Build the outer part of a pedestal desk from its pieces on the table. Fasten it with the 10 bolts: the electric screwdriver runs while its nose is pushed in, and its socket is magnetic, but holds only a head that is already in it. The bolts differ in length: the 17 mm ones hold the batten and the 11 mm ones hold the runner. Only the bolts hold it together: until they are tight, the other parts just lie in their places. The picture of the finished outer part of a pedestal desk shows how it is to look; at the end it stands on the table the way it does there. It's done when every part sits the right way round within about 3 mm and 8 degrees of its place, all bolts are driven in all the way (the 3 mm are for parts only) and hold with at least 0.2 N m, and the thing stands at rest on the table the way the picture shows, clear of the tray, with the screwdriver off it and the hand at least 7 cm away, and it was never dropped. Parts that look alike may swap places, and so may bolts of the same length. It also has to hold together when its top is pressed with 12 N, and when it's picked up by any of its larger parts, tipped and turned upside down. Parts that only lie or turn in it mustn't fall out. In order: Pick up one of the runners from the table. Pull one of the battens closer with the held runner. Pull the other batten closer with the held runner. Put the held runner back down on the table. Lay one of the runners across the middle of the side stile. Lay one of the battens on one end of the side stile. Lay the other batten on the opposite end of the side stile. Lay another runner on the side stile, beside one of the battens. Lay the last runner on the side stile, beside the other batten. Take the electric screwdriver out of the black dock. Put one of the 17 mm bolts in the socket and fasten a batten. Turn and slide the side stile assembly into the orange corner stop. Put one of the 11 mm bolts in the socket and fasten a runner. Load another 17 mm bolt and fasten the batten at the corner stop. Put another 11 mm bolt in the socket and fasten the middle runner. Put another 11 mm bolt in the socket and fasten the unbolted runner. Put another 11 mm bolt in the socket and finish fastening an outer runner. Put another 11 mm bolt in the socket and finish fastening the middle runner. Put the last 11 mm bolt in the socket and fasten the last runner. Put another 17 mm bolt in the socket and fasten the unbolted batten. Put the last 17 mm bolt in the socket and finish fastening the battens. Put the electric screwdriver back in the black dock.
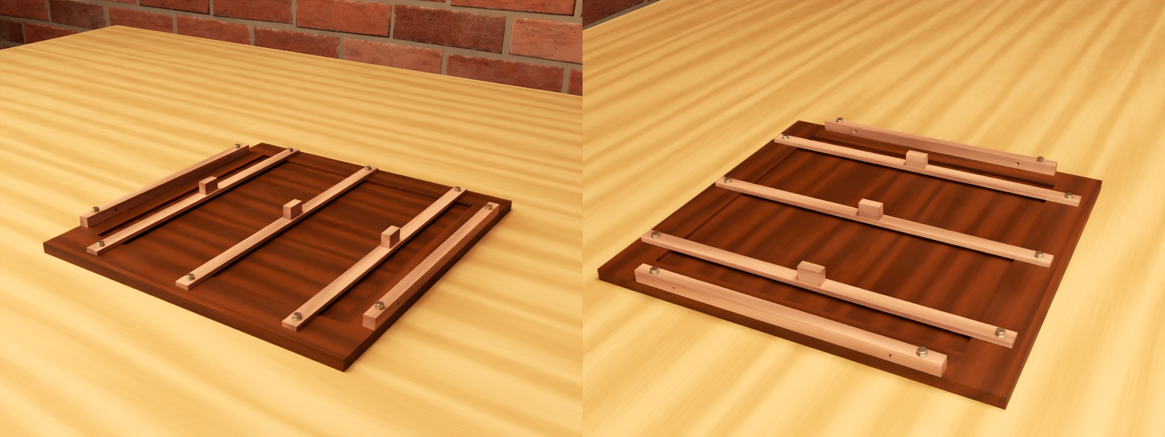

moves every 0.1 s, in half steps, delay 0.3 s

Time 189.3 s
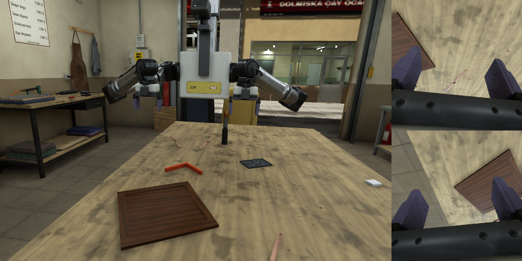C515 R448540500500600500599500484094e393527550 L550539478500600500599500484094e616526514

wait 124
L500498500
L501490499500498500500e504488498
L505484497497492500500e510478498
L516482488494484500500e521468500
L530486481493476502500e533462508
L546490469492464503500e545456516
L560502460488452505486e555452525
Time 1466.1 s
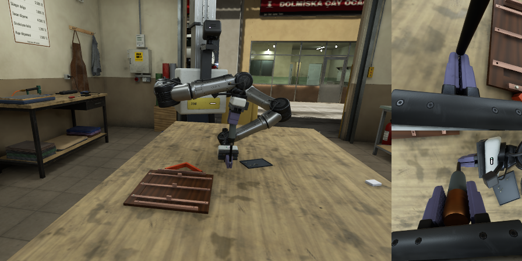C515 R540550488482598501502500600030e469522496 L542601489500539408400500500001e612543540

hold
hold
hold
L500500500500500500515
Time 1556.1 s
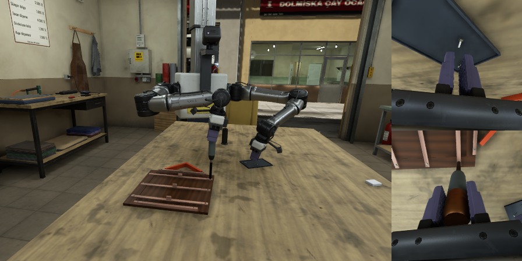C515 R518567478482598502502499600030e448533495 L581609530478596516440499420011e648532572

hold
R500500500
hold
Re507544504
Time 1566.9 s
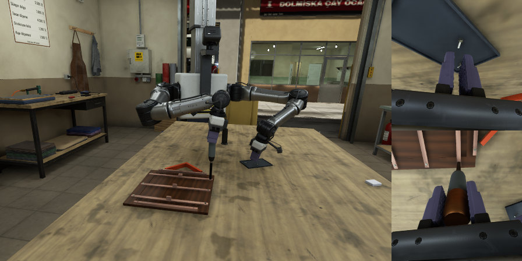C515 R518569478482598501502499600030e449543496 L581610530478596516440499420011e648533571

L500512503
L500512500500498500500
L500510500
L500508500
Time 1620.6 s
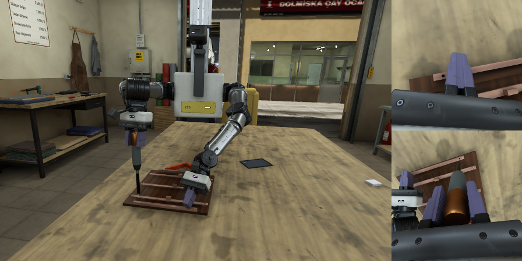C515 R450559428496599484404500529030e428519513 L494608417464562430411500546000e553546512

R497506495
R500506497
R500508500
R500508500
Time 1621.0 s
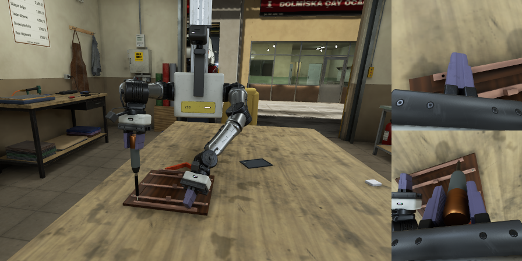C515 R449561427496599485404500529030e430520513 L494608418464562430411500546000e553546512

R500508500
R500508500
R500508500
R500508500
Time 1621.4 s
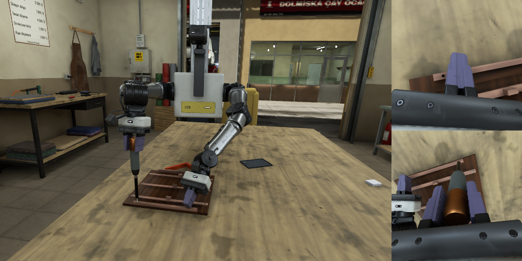C515 R449563427496599484404500529030e430521513 L494608418464562430411500546000e553546512

R501508501
R500508500
R500498500 L500500500
hold
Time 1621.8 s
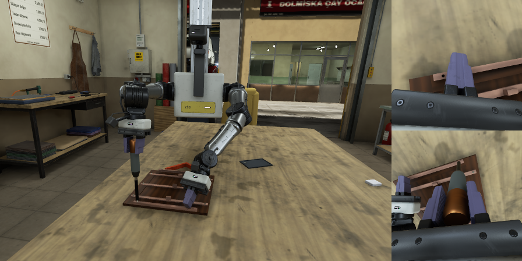C515 R449565427496599484404500529030e429522513 L494608417464562430411500546000e553546512

hold
hold
hold
hold
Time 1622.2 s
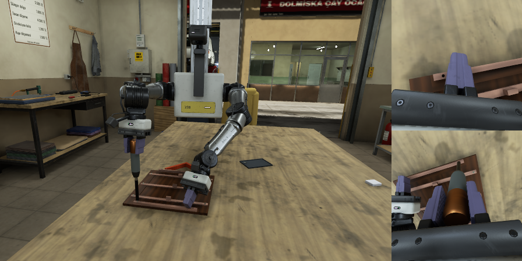C515 R449565427496599484404500529030e429522513 L494608418464562430411500546000e553546512

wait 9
L500502500
L500504500
hold
hold
hold
hold
hold
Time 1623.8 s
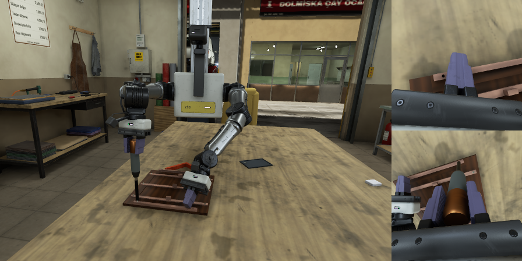C515 R449565427496599484404500529030e429522513 L494608417464561430411500546000e553547512

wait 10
R500502500
R499504501
R495504503
R493504505
R500504500
R507502495
R504502501
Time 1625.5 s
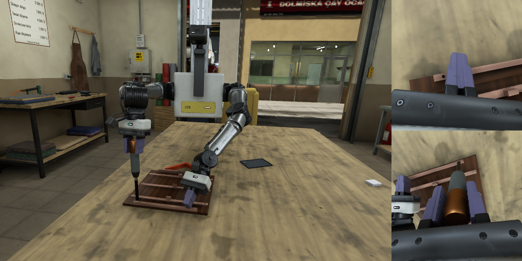C515 R449565427496599484404501529030e428522513 L494608417464561430411500546000e552547512

R496502507
R496502502
R500500494
R504500498
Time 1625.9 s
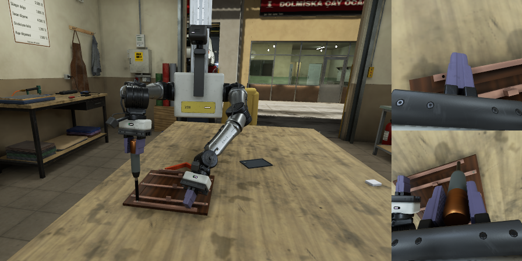C515 R449565427496599484404501529030e428522513 L495608417464561430411500546000e553547512

R501500508
R498500506
R497500500
R501500496
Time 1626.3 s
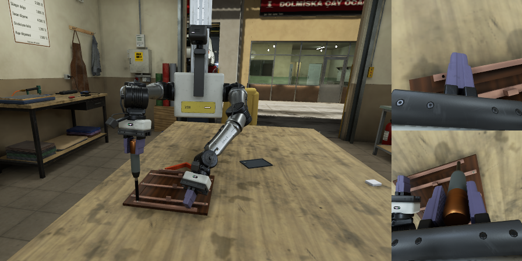C515 R449565427495599484404500529030e428522513 L495608417464561430411500546000e553547512

hold
hold
hold
Re501544499
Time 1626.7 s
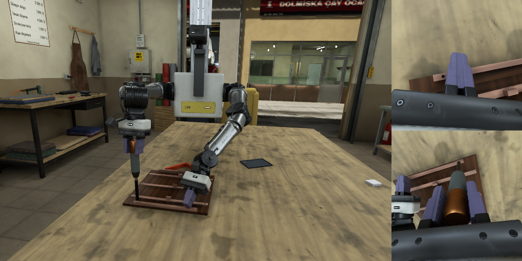C515 R449565427496599485404500529030e429522513 L495608417464561430411500546000e552547512

hold
hold
hold
hold
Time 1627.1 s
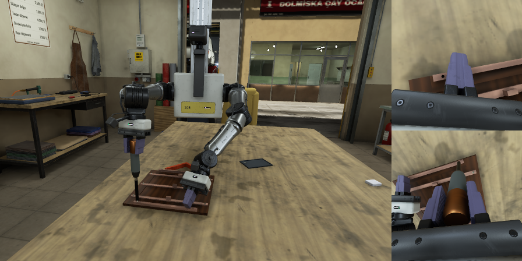C515 R449565426496599484404500529030e430527513 L494608417464561430411500546000e553547512

hold
hold
hold
hold
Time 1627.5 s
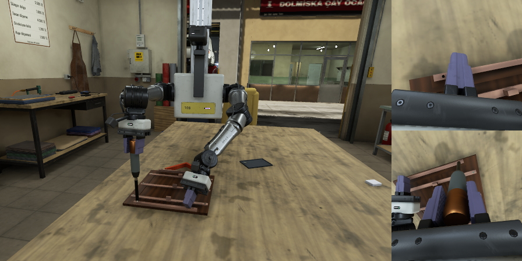C515 R449565427496599484404501529030e430528513 L494608417464561430411500546000e553547512

hold
R500506503
R500510503
R500512503
hold
R499510501
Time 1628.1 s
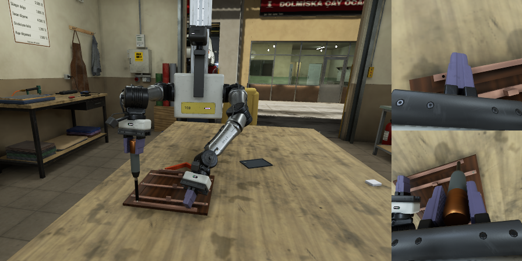C515 R449565427496599484404500529030e429528513 L494608417464561430411500546000e553547512

hold
hold
R500510503
hold
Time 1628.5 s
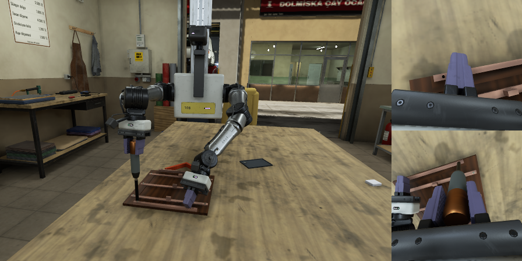C515 R449565427496599484404501529030e429528513 L494608417464561430411500546000e553547512

hold
hold
R499510501
hold
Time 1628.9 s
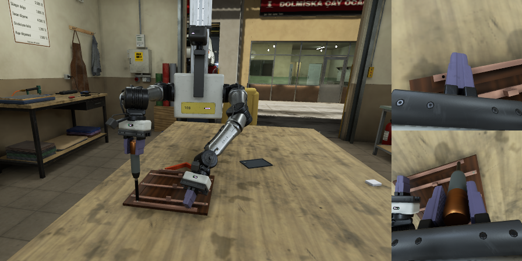C515 R449565427496599484404501529030e429528513 L494608417464561430411500546000e553547512

hold
hold
hold
hold
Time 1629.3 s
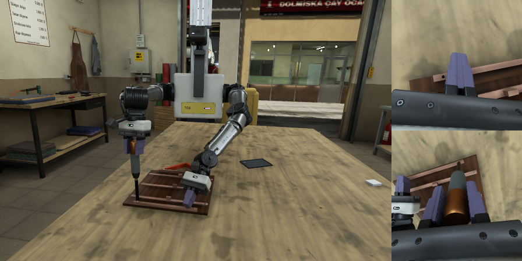C515 R449565427496599484404501529030e429528513 L494608417464561430411500546000e553547512

hold
hold
hold
hold
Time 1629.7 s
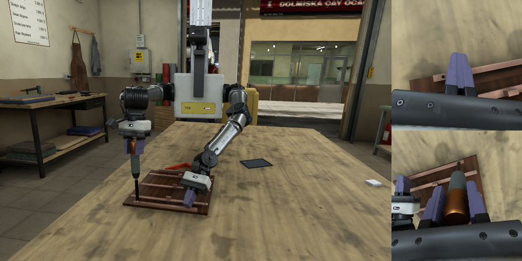C515 R449565427496599484404501529030e429528513 L494608417464561430411500546000e553547512

hold
hold
hold
hold
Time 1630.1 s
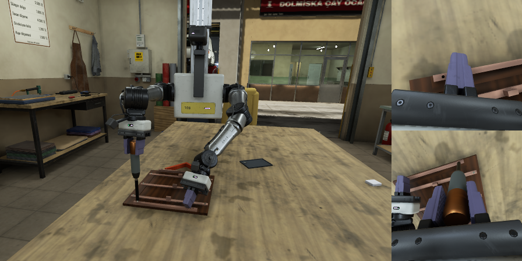C515 R449565427496599484404501529030e429528513 L494608417464561430411500546000e553547512

hold
hold
hold
hold
